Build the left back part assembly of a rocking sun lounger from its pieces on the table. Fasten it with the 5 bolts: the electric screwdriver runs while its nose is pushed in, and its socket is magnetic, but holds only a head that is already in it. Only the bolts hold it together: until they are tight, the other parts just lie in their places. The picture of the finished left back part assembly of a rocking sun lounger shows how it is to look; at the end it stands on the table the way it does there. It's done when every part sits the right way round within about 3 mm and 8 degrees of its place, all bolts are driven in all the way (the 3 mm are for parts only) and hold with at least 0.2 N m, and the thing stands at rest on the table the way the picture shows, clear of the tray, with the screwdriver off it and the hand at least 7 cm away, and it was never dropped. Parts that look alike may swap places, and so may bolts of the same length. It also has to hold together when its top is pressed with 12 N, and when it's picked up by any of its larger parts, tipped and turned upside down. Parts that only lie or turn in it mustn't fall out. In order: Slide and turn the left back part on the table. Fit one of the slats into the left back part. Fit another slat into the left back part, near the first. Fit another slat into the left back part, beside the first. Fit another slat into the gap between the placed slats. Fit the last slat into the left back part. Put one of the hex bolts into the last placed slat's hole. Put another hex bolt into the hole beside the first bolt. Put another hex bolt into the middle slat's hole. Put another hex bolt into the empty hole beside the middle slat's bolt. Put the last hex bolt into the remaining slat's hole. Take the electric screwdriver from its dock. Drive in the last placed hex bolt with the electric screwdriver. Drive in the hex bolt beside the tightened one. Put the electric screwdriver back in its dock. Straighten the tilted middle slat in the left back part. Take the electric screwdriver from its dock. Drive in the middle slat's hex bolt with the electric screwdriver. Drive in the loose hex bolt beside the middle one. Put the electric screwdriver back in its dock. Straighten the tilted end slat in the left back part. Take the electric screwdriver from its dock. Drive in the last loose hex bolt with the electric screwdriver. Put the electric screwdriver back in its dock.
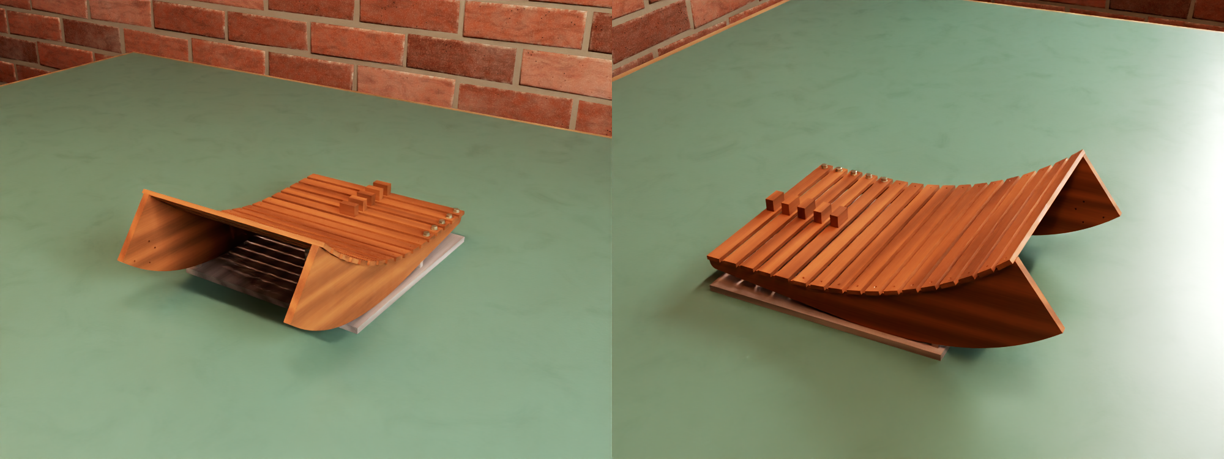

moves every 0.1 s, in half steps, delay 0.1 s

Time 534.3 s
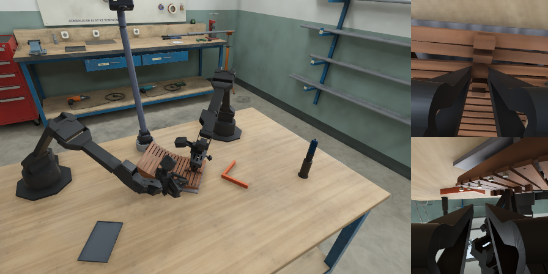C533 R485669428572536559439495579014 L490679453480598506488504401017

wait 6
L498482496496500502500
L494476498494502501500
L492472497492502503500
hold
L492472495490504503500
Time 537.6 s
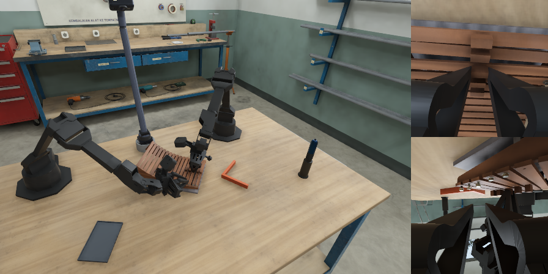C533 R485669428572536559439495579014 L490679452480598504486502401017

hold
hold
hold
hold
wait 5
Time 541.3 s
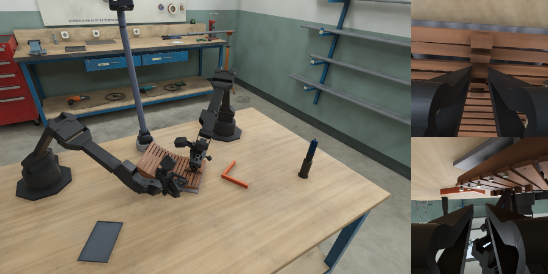C533 R485669428572536559439495579014 L490679452480598504486502401017

hold
hold
hold
hold
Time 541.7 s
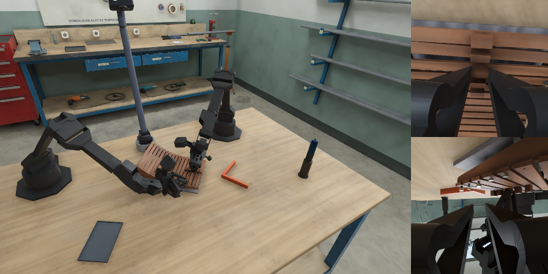C533 R485669428572536559439495579014 L490679452480598504486502401017

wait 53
L494488496
L495480494494500501500
L495474492
L495470494
hold
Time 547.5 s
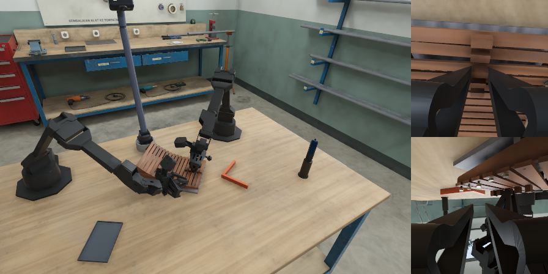C533 R485669428572536559439495579014 L490680452480598505486502401017

L494478496
L494486498496500502500
L494488498
hold
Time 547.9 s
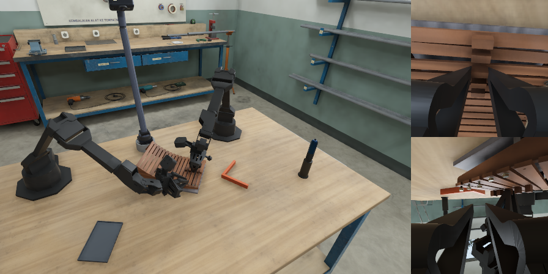C533 R485669428572536559439495579014 L490679452480598505486502401017

hold
hold
hold
hold
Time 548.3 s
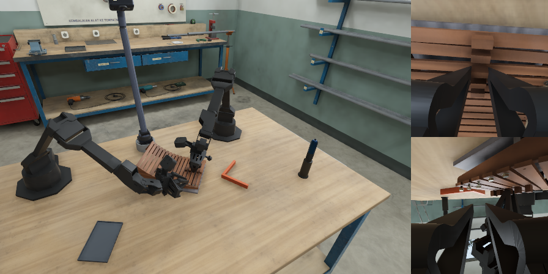C533 R485669428572536559439495579014 L490680452480598504486502401017

hold
hold
hold
hold
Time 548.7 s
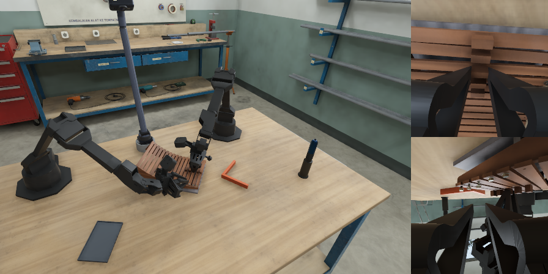C533 R485669428572536559439495579014 L490680452480598504486502401017

hold
hold
hold
hold
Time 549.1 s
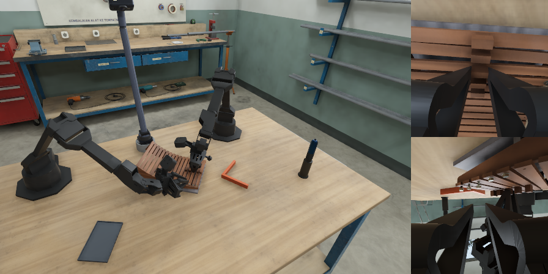C533 R485669428572536559439495579014 L490680452480598504486502401017

hold
hold
hold
hold
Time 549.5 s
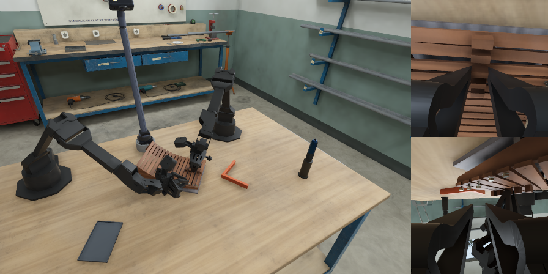C533 R485669428572536559439495579014 L490680452480598504486502401017

hold
hold
hold
hold
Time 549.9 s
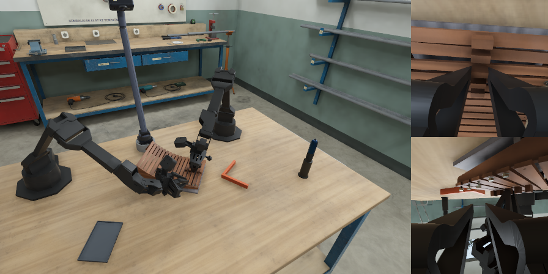C533 R485669428572536559439495579014 L490680452480598504486502401017

hold
hold
hold
hold
hold
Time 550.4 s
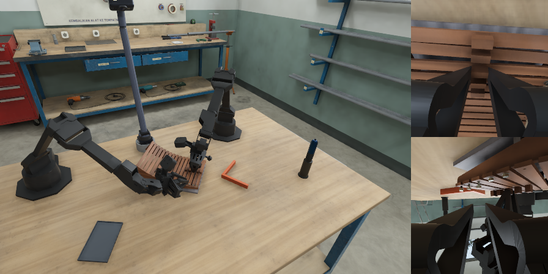C533 R485669428572536559439495579014 L490680452480598504486502401017

hold
hold
hold
hold
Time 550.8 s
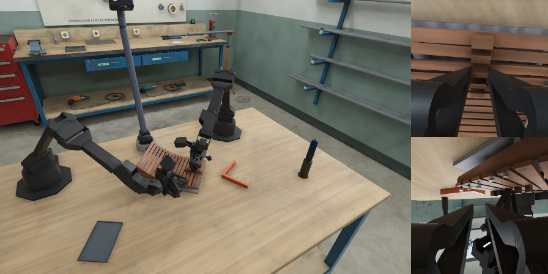C533 R485669428572536559439495579014 L490680452480598504486502401017

hold
hold
hold
hold
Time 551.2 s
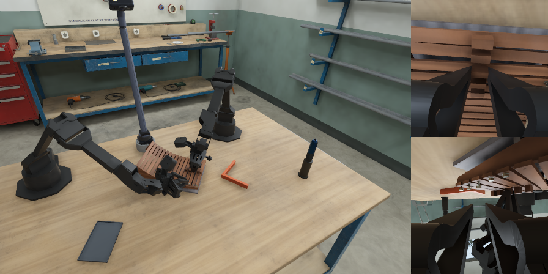C533 R485669428572536559439495579014 L490680452480598504486502401017

hold
hold
hold
hold
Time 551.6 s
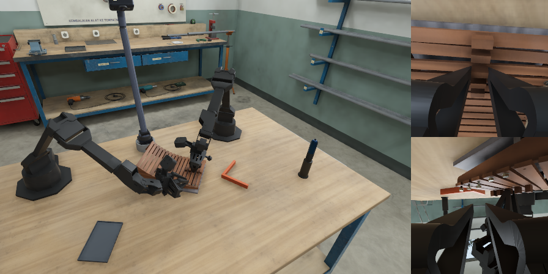C533 R485669428572536559439495579014 L490680452480598504486502401017

hold
L496482498496500502500
L498476496494500501500
hold
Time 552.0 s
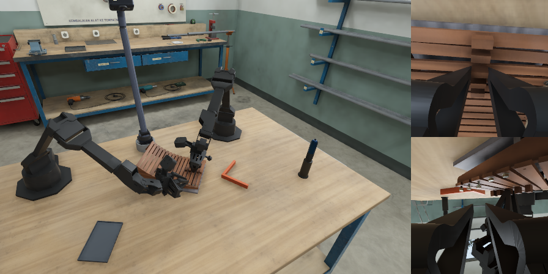C533 R485669428572536559439495579014 L490680452480598504486502401017

L501474494
hold
hold
hold
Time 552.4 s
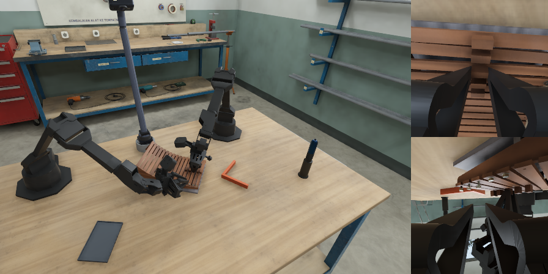C533 R485669428572536559439495579014 L490680452480598504486502401017

hold
hold
hold
hold
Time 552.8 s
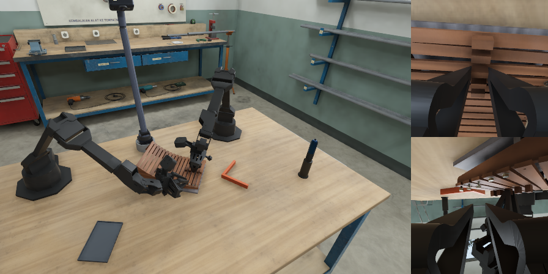C533 R485669428572536559439495579014 L490679452480598504486502401017

hold
hold
hold
hold
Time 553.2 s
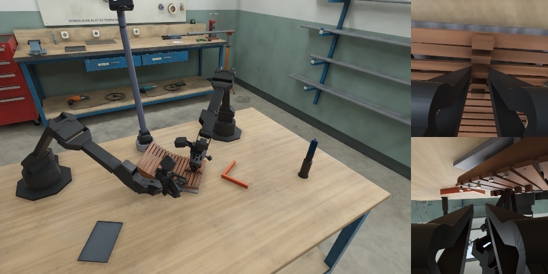C533 R485669428572536559439495579014 L490679452480598504486502401017

hold
hold
hold
hold
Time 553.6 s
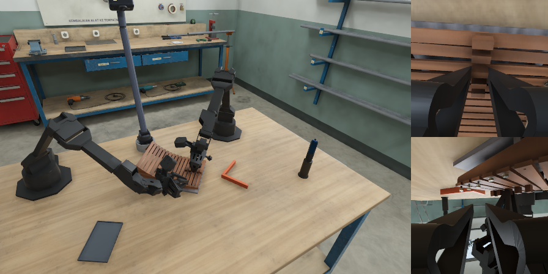C533 R485669428572536559439495579014 L490679452480598505486502401017

hold
hold
hold
hold
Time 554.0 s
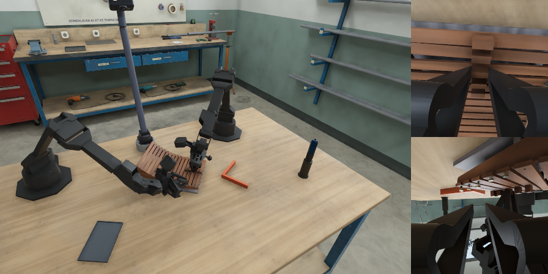C533 R485669428572536559439495579014 L490679452480598505486502401017

hold
hold
hold
hold
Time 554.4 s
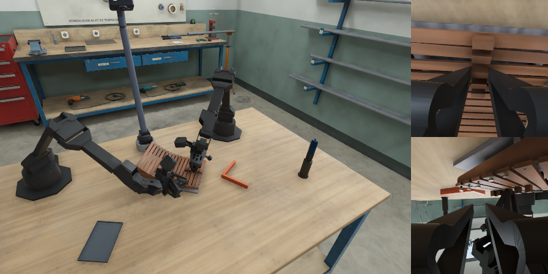C533 R485669428572536559439495579014 L490679452480598505486502401017

hold
hold
hold
hold
